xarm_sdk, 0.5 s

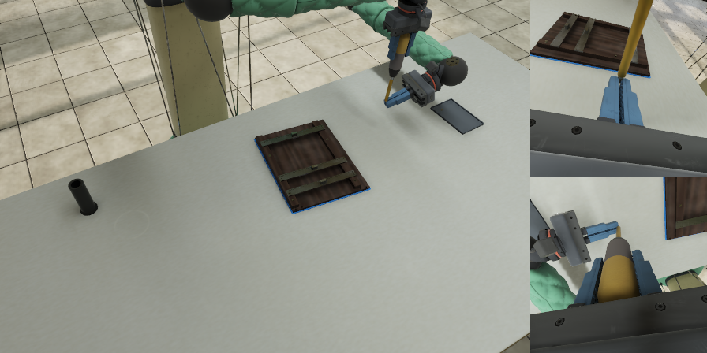R 703 337 292, -1 0 -100, -13 -99 0, 35. L 705 349 115, -16 -93 -32, -99 17 0, 2. Base. Camera 1433 -460 966, -58 30 -76, 47 88 -1
right.set_servo_cartesian([703.1, 336.5, 291.8, 179.7, 0.3, -7.3])
right.set_gripper_position(269)
left.set_servo_cartesian([704.8, 348.7, 115.1, 179.8, -71.4, -99.6])
left.set_gripper_position(18)
base.move(0.0, 0.0, 0.0)

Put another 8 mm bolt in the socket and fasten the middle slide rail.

right.set_servo_cartesian([703.1, 335.6, 288.7, 179.9, 0.2, -7.3])
right.set_gripper_position(196)
left.set_servo_cartesian([704.9, 345.1, 113.9, 178.1, -86.6, -97.9])
left.set_gripper_position(37)
base.move(0.0, -0.1, 0.0)
